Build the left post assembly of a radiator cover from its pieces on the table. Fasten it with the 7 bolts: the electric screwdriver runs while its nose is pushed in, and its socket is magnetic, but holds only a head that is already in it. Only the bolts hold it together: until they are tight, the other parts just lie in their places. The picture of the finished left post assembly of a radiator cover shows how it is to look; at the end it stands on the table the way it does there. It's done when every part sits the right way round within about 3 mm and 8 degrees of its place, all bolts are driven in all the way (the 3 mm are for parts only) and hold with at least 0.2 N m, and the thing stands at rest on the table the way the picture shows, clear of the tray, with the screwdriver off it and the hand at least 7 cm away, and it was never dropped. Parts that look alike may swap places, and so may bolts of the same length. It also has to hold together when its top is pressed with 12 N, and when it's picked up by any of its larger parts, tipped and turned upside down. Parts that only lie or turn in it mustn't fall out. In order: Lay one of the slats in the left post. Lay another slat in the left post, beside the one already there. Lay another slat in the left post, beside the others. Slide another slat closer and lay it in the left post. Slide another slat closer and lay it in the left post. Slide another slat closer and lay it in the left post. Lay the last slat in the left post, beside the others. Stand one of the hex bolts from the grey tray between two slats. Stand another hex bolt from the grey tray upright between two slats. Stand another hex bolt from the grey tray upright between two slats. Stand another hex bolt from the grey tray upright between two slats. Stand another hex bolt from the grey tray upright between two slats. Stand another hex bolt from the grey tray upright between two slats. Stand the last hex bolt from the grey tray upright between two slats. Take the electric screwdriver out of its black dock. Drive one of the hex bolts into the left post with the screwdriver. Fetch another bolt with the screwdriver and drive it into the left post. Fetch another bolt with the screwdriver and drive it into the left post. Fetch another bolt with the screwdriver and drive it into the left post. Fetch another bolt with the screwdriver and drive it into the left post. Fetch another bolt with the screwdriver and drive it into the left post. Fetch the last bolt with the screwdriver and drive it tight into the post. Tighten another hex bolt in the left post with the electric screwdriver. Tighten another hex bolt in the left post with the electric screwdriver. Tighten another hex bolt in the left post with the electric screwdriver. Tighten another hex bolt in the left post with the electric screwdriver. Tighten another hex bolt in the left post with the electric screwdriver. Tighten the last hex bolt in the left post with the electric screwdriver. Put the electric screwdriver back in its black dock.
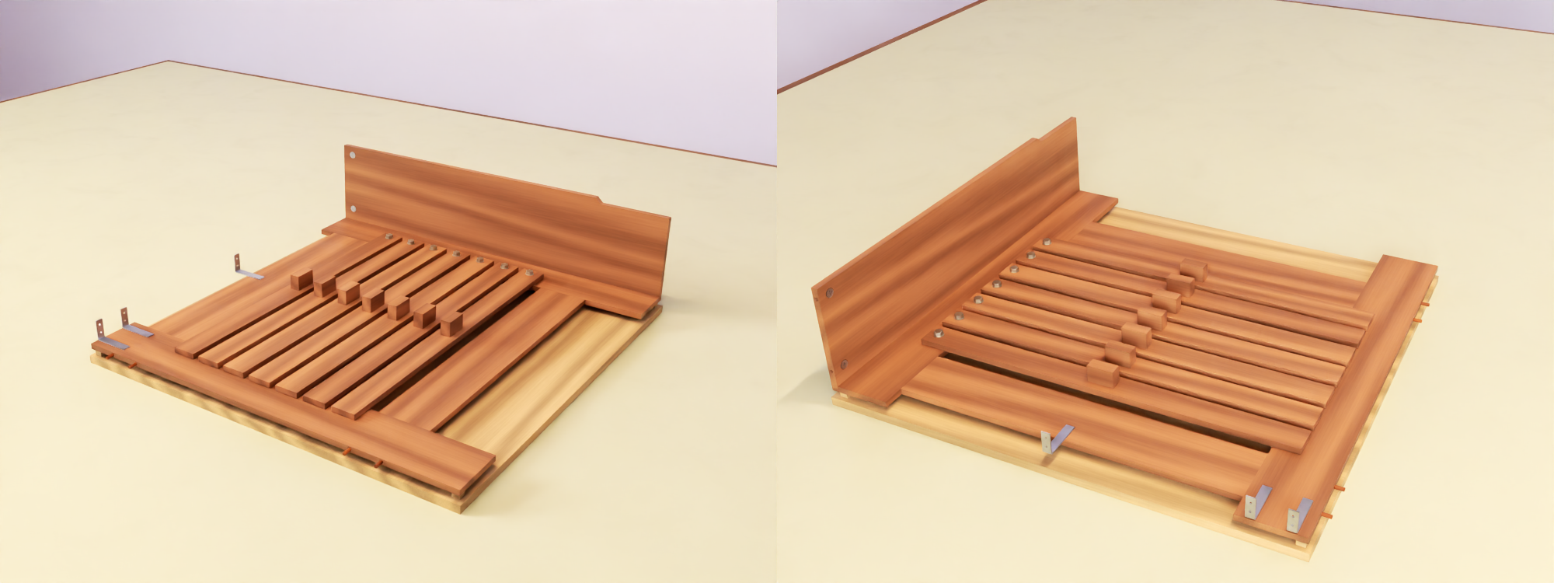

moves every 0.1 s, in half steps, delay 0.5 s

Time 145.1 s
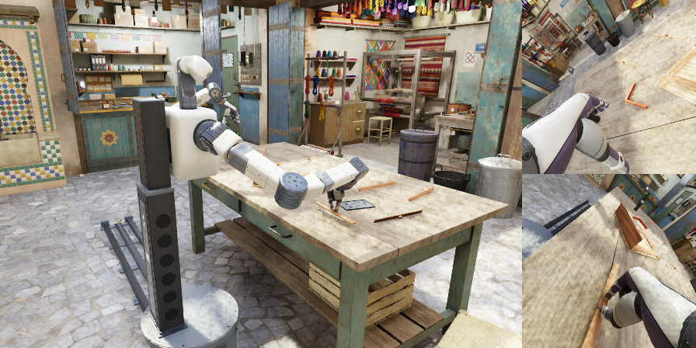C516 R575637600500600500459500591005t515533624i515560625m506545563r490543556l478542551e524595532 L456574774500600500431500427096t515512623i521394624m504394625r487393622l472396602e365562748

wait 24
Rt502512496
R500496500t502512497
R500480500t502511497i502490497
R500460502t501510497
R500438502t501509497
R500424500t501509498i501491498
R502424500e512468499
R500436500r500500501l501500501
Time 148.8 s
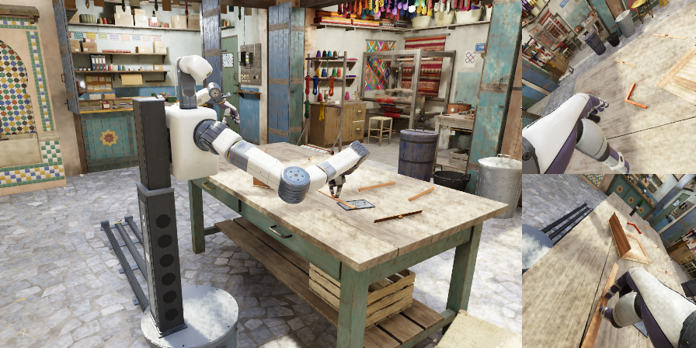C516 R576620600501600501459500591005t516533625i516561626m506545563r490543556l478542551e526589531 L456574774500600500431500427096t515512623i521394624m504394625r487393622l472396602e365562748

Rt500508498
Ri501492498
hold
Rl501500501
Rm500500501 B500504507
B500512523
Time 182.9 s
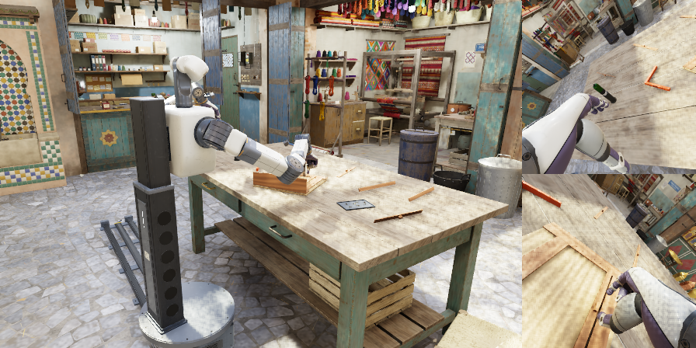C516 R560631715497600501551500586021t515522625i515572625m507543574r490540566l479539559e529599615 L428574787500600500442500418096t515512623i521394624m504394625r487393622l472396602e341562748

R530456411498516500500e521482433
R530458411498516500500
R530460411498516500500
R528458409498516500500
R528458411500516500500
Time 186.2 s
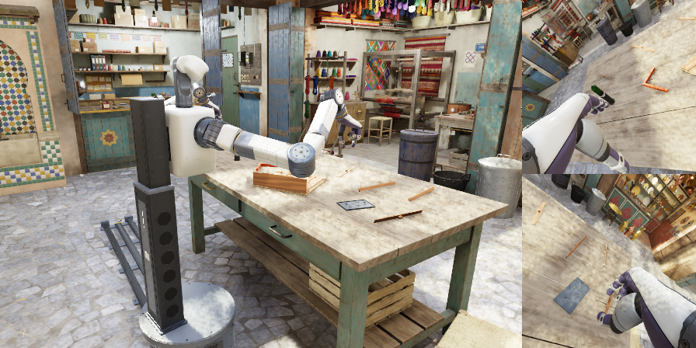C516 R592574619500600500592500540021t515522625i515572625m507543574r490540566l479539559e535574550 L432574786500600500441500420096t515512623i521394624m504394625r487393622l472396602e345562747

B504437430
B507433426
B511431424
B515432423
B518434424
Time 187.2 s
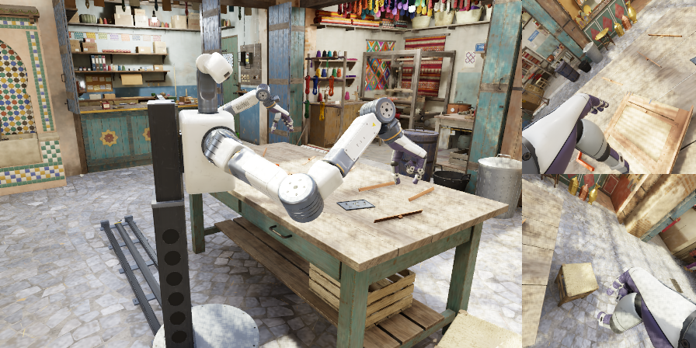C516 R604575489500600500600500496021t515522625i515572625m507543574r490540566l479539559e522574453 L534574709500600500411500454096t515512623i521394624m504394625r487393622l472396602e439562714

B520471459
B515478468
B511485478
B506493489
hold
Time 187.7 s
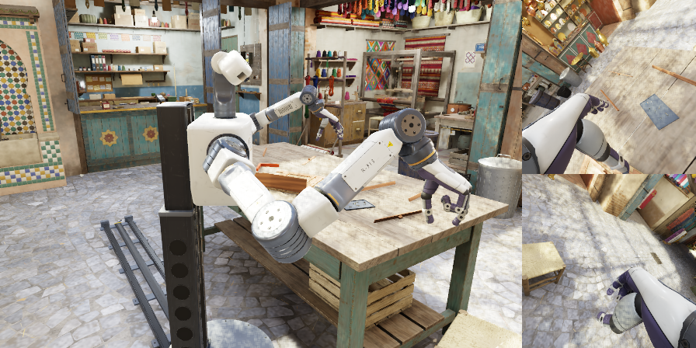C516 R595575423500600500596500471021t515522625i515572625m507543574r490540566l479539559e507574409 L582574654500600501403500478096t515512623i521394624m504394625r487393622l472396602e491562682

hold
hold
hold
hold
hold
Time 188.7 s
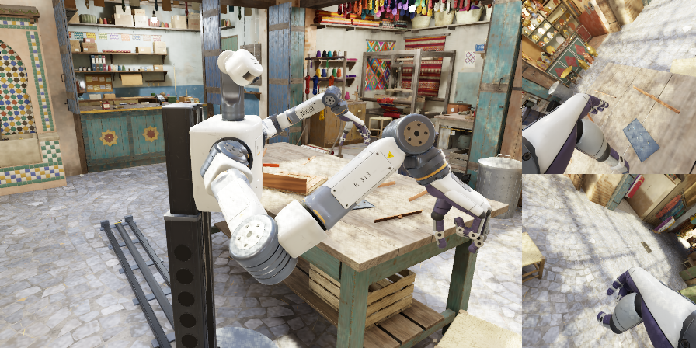C516 R589575399500600500592500461021t515522625i515572625m507543574r490540566l479539559e500574394 L600574629500600500401500488096t515512623i521394624m504394625r487393622l472396602e512562667

hold
hold
Li499500500m500510500r500504501
Li497500500m500534493r500524499l501512505
Li495500500m501555471r501557481l504543504
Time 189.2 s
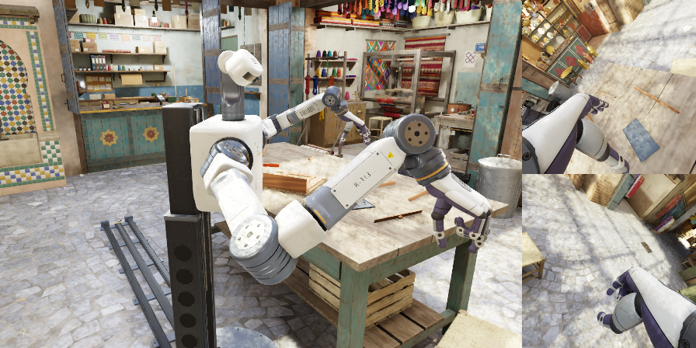C516 R589575399500600500592500461021t515522625i515572625m507543574r490540566l479539559e500574394 L600574629500600500401500488096t515512623i521394624m504394625r487393622l472396602e513562667

Li495500500m502548457r502559455l507562480
Lm502526462r503537450l505549456
Lm501507480r501511468l503521457
Lm500502493r501501489l500501476
Lm500500495r500500497l500499493
Lm500500496r500500498l500499497
Lr500499496
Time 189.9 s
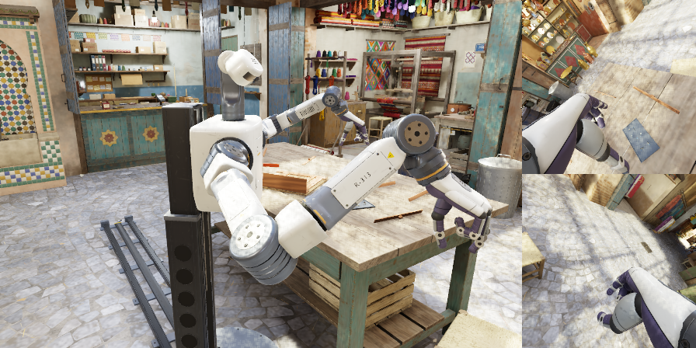C516 R589575399500600500592500461021t515522625i515572625m507543574r490540566l479539559e500574394 L600574629500600500401500488075t515512623i516395624m505449598r488450602l476441604e513562667

Lr500500498
Lr500500498
hold
Lt500499501i500502501
L506508494502498500500t500495502i500506502
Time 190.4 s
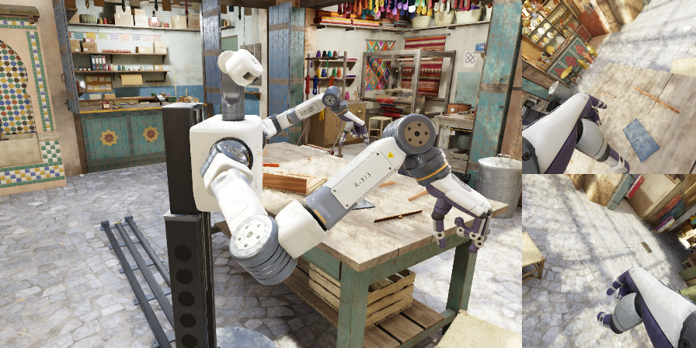C516 R589575399500600500592500461021t515522625i515572625m507543574r490540566l479539559e500574394 L600574629500600500401500488072t515512623i515395624m506456575r490460569l478461561e513562667

L519522487i500507501
L535542476504494502500t500489501i500512501
L550558466508492502500t500495501i500504501
L558568459510490502500t500486502i500511502m500500498r500499498l501500498
L562570457510490502500t500475500i501523500m500500497r500500497
L560570457510490502500i501523500m500500497r500500497l501500497
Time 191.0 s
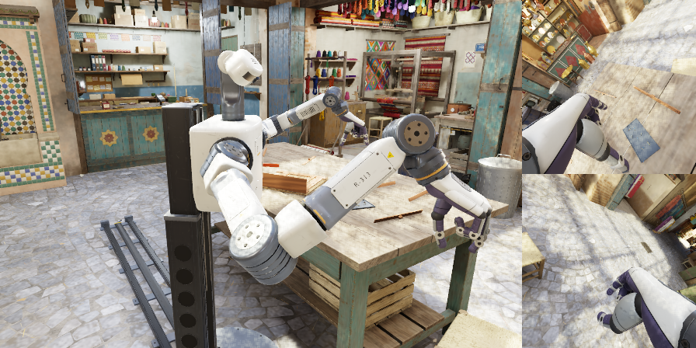C516 R588575399500600500592500461021t515522625i515572625m507543574r490540566l479539559e500574394 L601575629500600501401500487067t515509624i515398625m506456574r490460566l478460559e513562667

L560572457510490502500t501476497i502523497m500500497r500500497
L560574459510490502500t502477493i502521493m500500497r500500497l501500498
L560572459510488500500t500503499i499495499m500500502r500500502l500501502
L560572459510488500500t499511501i498488501m500500502r500500502l500501504
L560572457510490500500t499511503i498489503m500500502r500500502
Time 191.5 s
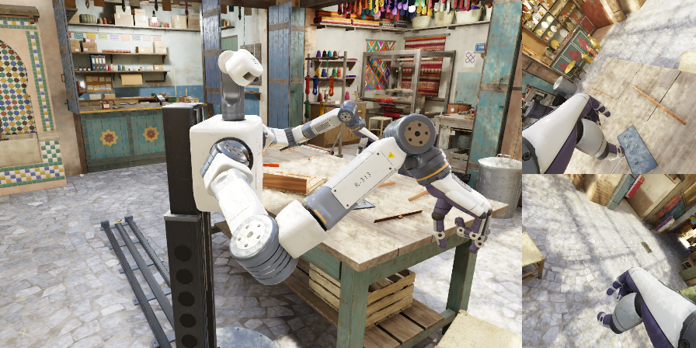C516 R589575399500600500592500461021t515522625i515572625m507543574r490540566l479539559e500574394 L614590620497600507402499480032t515486626i516422627m506456572r490460564l479460558e530576659

L562572457510490500500t499504501i499498501m500500502r500500502
L562574457510490502500
L558574461508490502500m500500502
L558574463508490500500r500499501
L547572470508492500500m500500501e531512441
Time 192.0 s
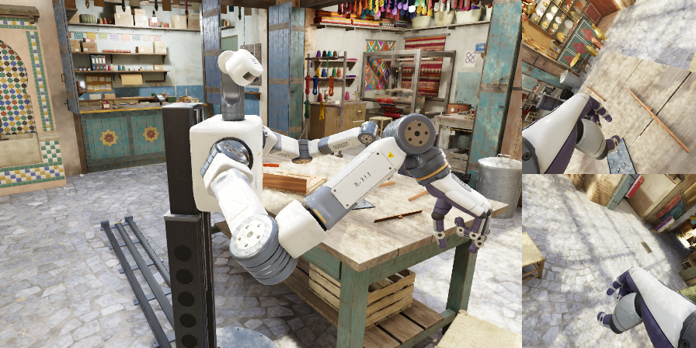C516 R589575399500600500592500461021t515522625i515572625m507543574r490540566l479539559e500574394 L630609609494599515405499470019t515477624i516429625m506456572r490460564l479461559e545587644

L531566477
L517552489502498498500
L504540496
L500522502
L500510500500500500500
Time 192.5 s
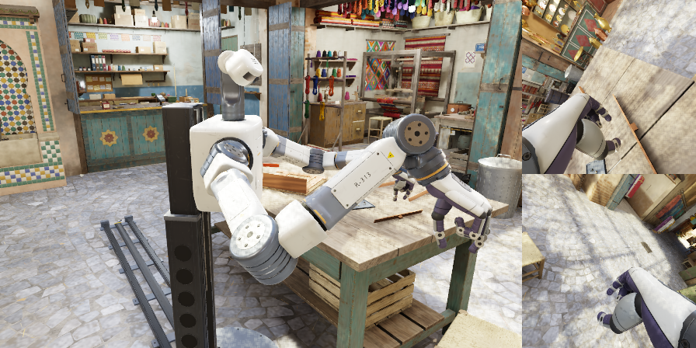C516 R589575399500600500592500461021t515522625i515572625m507543574r490540566l479539559e500574394 L645628599490597522408499462021t515478624i515428626m506457574r490460566l479461560e556593625

L500502500
hold
hold
hold
hold
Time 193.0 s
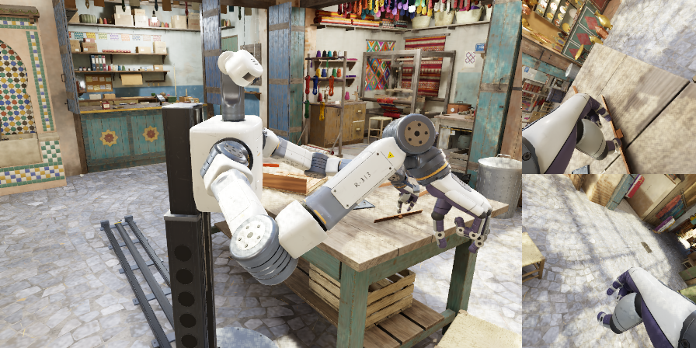C516 R589575399500600500592500461021t515522625i515572625m507543574r490540566l479539559e500574394 L648639597490597524408500460021t515478624i515428626m506457574r490460566l479461560e559596619

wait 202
L500502500500498500500
L498506500
L498516500
L500524500
L500526500
L500520500
hold
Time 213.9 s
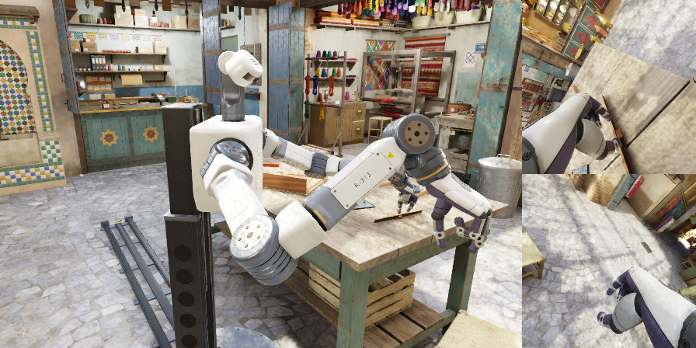C516 R589575399500600500592500461021t515522625i515572625m507543574r490540566l479539559e500574394 L648639597490597524409500460021t515478624i515428626m506457574r490460566l479461560e559596619

L500504500
L498502502
L498502506
L495500514
L491500520
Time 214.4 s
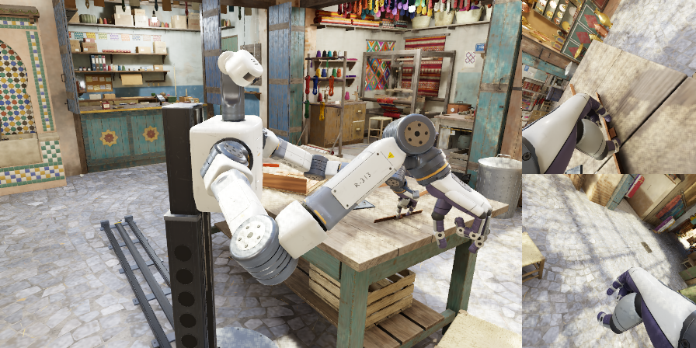C516 R589575399500600500592500461021t515522625i515572625m507543574r490540566l479539559e500574394 L648644597490597524409500459021t515478624i515428626m506457574r490460566l479461560e558598618

L489500523
L489498525
L489498525
L489500523
L493502516
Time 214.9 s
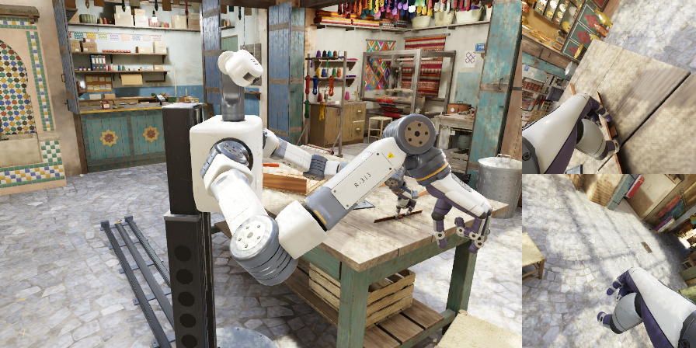C516 R589575399500600500592500461021t515522625i515572625m507543574r490540566l479539559e500574394 L647644599490597524409500459021t515478624i515428626m506457574r490460566l479461560e557599619

L498500508
hold
hold
hold
hold
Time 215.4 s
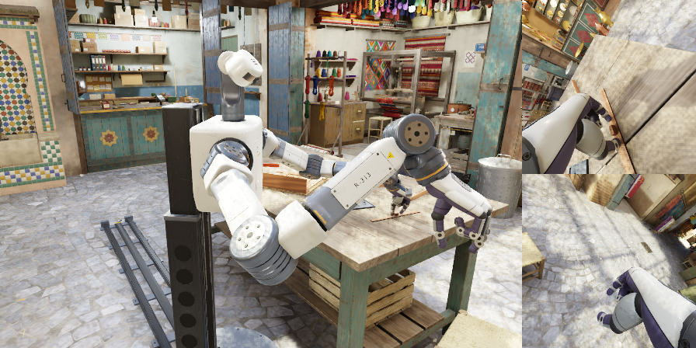C516 R589575399500600500592500461021t515522625i515572625m507543575r490540566l479539559e500574394 L644644605490597524409500459021t515478624i515429626m506457574r490460566l479461560e554599625

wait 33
L498500502502502500500
L498504504502504500500
L500508504
L500508500
hold
hold
L500504500t501500500
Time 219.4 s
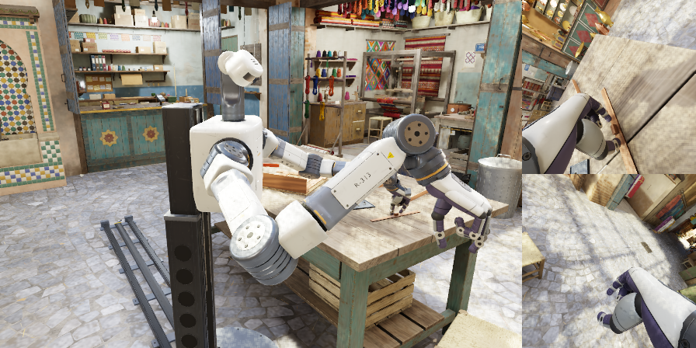C516 R589575399500600500592500461021t515522625i515572625m507543575r490540566l479539559e500574394 L644644606490596524408500460021t515478624i515429626m506457574r490460566l479461560e553599626

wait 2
Li500499499
L500500500
L500498500t501496500i500505500
Lt501496500i500503500
Lt500496500i500504500
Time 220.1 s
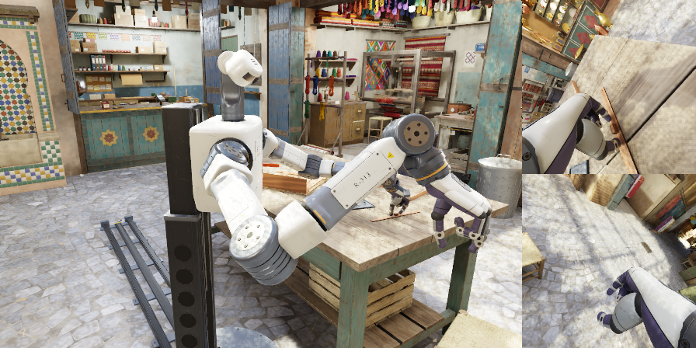C516 R588575399500600500592500461021t515522625i515572625m507543575r490540566l479539559e500574394 L644645606490596525408501461021t514478624i515428625m506457574r490460566l479461560e553599626

Lt500496500i500504500
Lt500496500
Lt500496500i500504500
Lt500496500i500504500
Lt500496500i501504500
Lt500496500i501504500
Lt500498500i501505500
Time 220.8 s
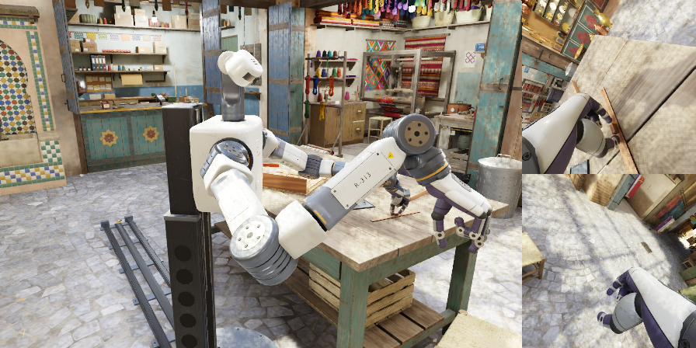C516 R589575399500600500592500461021t515522625i515572625m507543575r490540566l479539559e500574394 L644645606490596525408500461013t515473624i515433625m506457574r490460566l479461560e553599626

Lt500497499i500503499
Lt501493498i501507498m500500498r500500498l500499498
Lt501489496i501510496m500500497r500500497l501500497
Lm500500497l501500497
Lt501489497i502511497m500500497r500500497l500500497
Lm500500497r500500497l500500497
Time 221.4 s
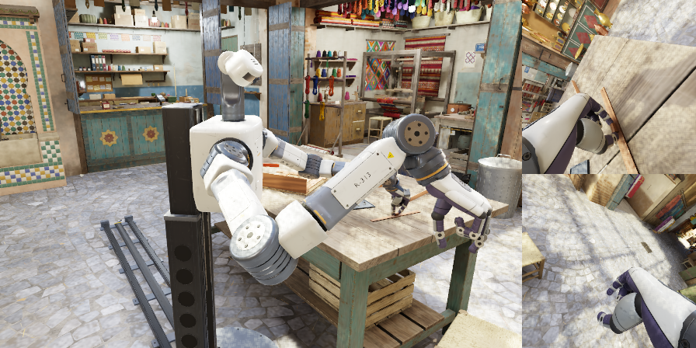C516 R589575399500600500592500461021t515522625i515572625m507543575r490540566l479539559e500574394 L644645606490596525408501461006t515468625i516438626m506457574r490460566l479461560e553599626

Lm500500497
Lm500500497r500500497l500499498
Lm500500497l500499498
L500496500i501511496m500500497r500499497l500499498
L500492500m500500497l500499498
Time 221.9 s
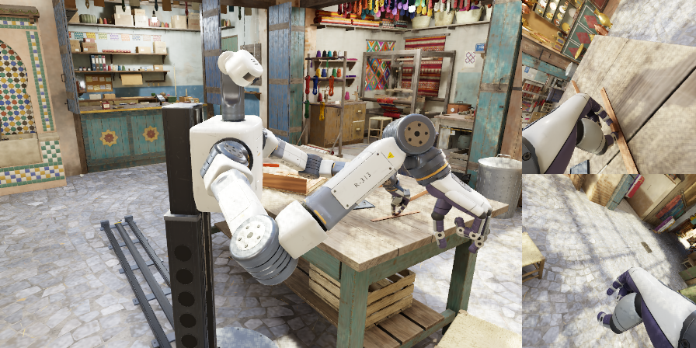C516 R589575399500600500592500461021t515522625i515572625m507543575r490540566l479539559e500574394 L644645606490596525408500461004t515467624i516439625m506456571r490460563l480461556e553599626

L500484500m500500497r499499498
L500478498m500499498
L500470498r499499499l500499499
L500466500m500499499
L500476500r500499499
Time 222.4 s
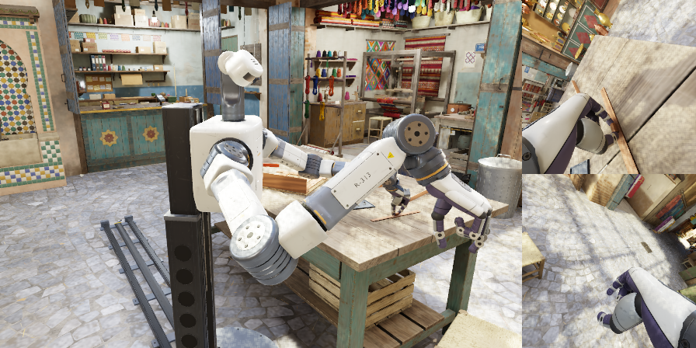C516 R589575399500600500592500461021t515522625i515572625m507543575r490540566l479539559e500574394 L644645606490596525408500461004t516467624i516439625m506456566r490459558l479460552e553599626

Lr500499499
hold
hold
hold
hold
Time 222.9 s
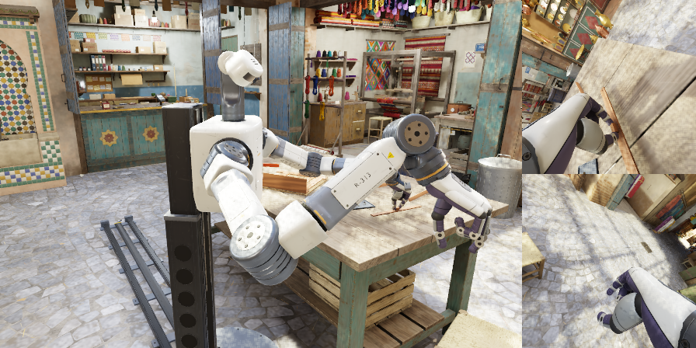C516 R589575399500600500592500461021t515522625i515572625m507543575r490540566l479539559e500574394 L644638606490596525408501461005t516467624i516439625m506455563r490458557l478458551e554597627

hold
hold
hold
hold
Li501510497
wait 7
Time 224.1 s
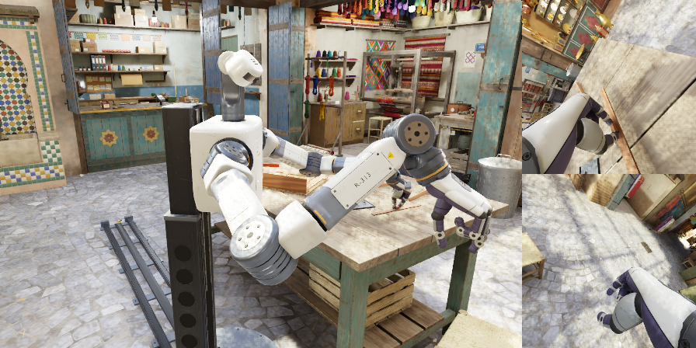C516 R589575399500600500592500461021t515522625i515572625m507543575r490540566l479539559e500574394 L644637606490596525408500461005t516467624i515439625m506455562r490457556l478458551e554597627

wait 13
L500488500t500490497e502488504
L500470500t500491497i501509497
L500446500t500492498i501508498
L498432500
L498426500i501507498
L498428500t501493498m500500501l500500501
L500442500
L500458500r500500501
L500478500
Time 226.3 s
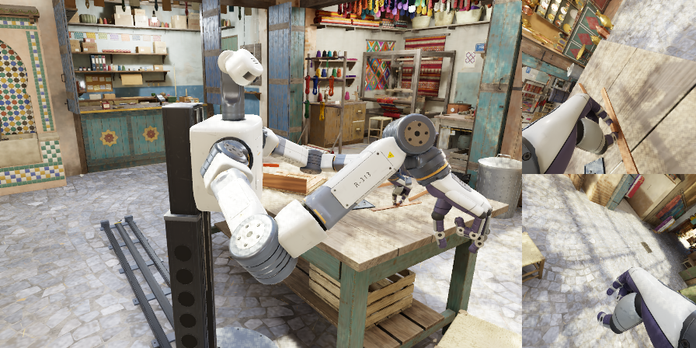C516 R589575399500600500592500461021t515522625i515572625m507543575r490540566l479539559e500574394 L644632606490596525408501461005t515467624i515439625m506455562r490457556l478458551e555594628

L500492500
Lm500500501
hold
hold
hold
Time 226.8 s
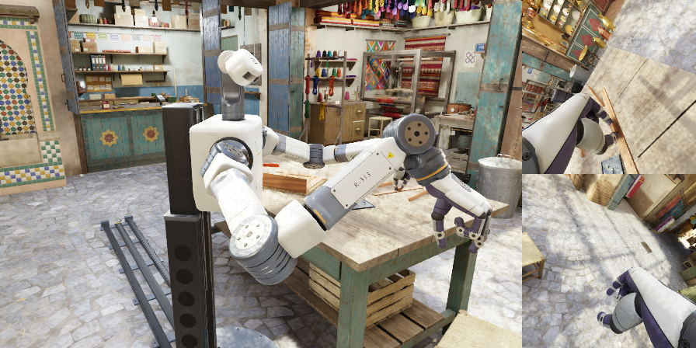C516 R589575399500600500592500461021t515522625i515572625m507543575r490540566l479539559e500574394 L644616606490596525408501461005t515467624i515439625m507455563r490457556l478458551e557588628

hold
B497503499
B493508497
B489514495
B484520493
B478526491
B474530489
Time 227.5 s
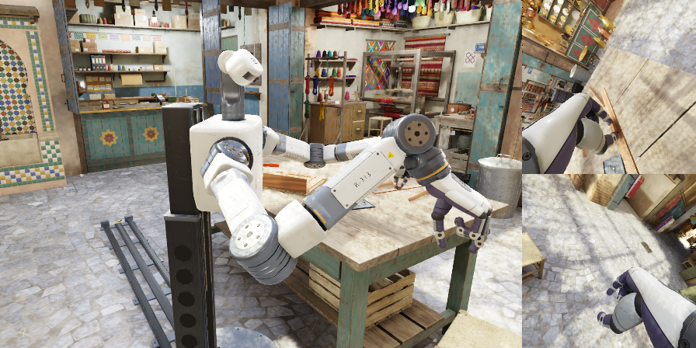C516 R589575399500600500592500461021t515522625i515572625m507543575r490540566l479539559e500574394 L644615606490596525408500461005t515467624i515439625m507455564r490457557l478458552e557588628

B470534487
B467538485
B462543484
B458545483
B455548482
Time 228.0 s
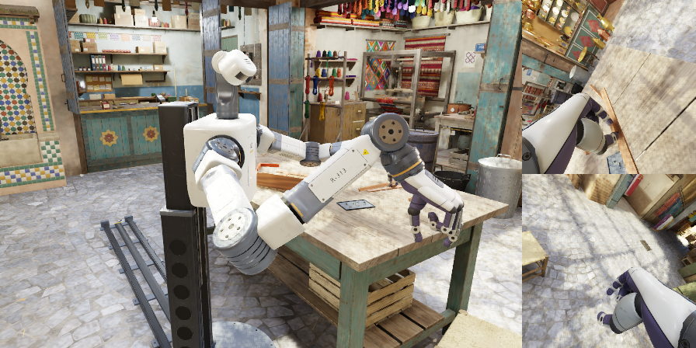C516 R578575407500600500591500459021t515522625i515572625m507543575r490540566l479539559e491574403 L639615612490596525407500463005t515467624i515439625m507455564r490457557l478458552e554588636

B453549481
B450549480
B449550479
B448551479
B447549480
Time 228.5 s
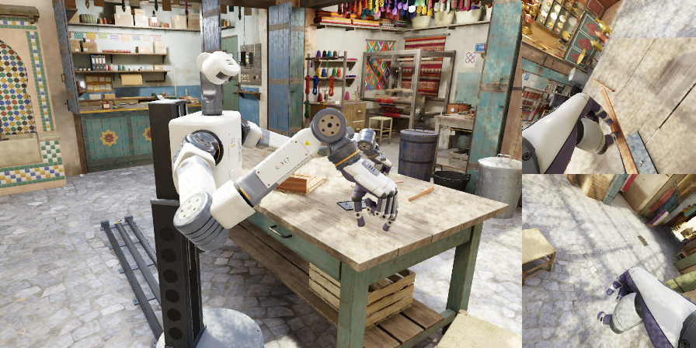C516 R554575425500600500588500453021t515522625i515572625m507543575r490540566l479539559e468574425 L627615627492596526405500469005t515467624i515439625m507455564r490457557l478458552e544588654

B447547481
B447545481
B449542481
B451540482
B455536484
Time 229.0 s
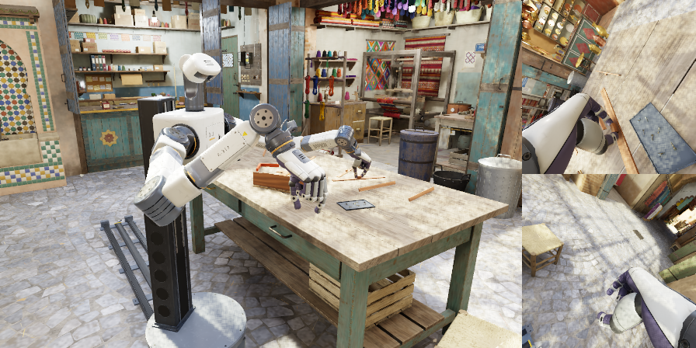C516 R526575448500600500585500447021t515522625i515572625m507543575r490540566l479539559e437574456 L612615644494596526403501475005t515467624i515439625m507455564r490457557l478458552e530588679

B457533485
B462529486
B466525488
B471520490
B477516492
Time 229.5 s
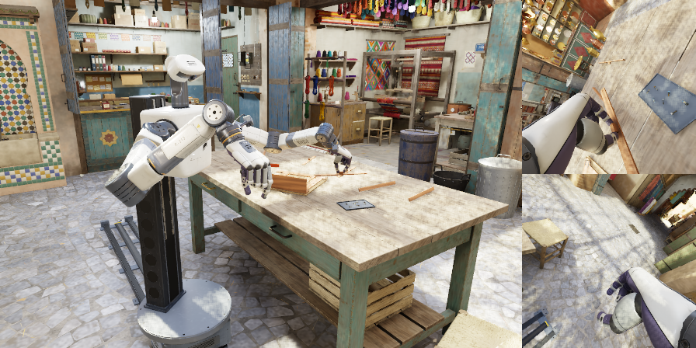C516 R493574474500600500581500441021t515522625i515572625m507543575r490540566l479539559e408574487 L594614663496596526401501483005t515467624i515439625m507455564r490457557l478458552e516588702

B482513494
B488508496
hold
hold
hold
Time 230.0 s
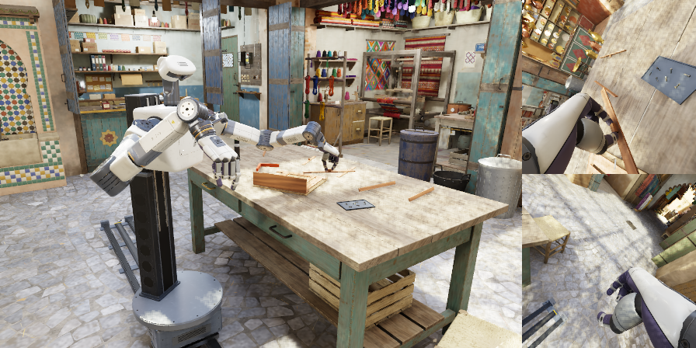C516 R473574490500600500578500437021t515522625i515572625m507543575r490540566l479539559e388574508 L583614674497596527401501487005t515467624i515439625m507455564r490457557l478458552e507588718

hold
hold
hold
hold
hold
